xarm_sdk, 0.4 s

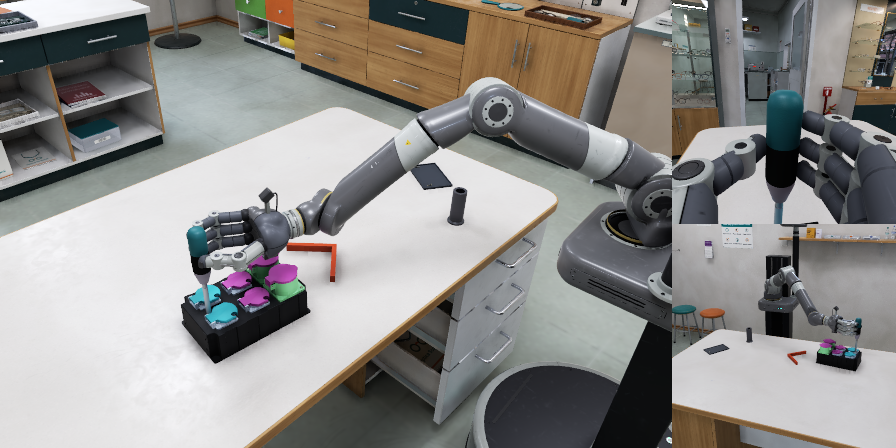R 643 716 237, 31 95 -1, 95 -31 0, 29, tips 0 -28 175, 30 25 177, 0 24 178, -30 24 178. Base. Camera -129 1197 915, 55 -61 -57, -74 -67 1
arm.set_servo_cartesian([643.5, 716.0, 237.1, -177.9, -89.4, 70.1])
arm.set_gripper_position(164)
arm.move_thumb(0.0, -28.4, 175.3)
arm.move_index(30.3, 24.6, 177.4)
arm.move_middle(0.0, 24.3, 177.9)
arm.move_ring(-30.3, 24.0, 178.0)
base.move(0.0, 0.0, 0.0)

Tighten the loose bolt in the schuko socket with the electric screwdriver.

arm.set_servo_cartesian([643.4, 715.2, 233.5, -177.7, -89.5, 69.9])
arm.set_gripper_position(83)
arm.move_thumb(0.0, -5.4, 166.8)
arm.move_index(30.3, 11.5, 173.3)
arm.move_middle(0.0, 10.0, 173.1)
arm.move_ring(-30.3, 8.1, 172.6)
